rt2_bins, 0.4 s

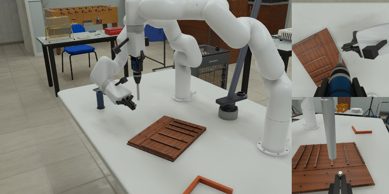R 502 -137 137, -31 87 -38, 94 33 0, 2. L 479 -104 339, 0 0 -100, 0 -100 0, 37. Camera 1018 978 688, -44 -81 -39, -88 48 -3

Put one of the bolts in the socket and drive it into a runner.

0 128 129 128 128 128 128 255 127 124 119 128 128 128 176
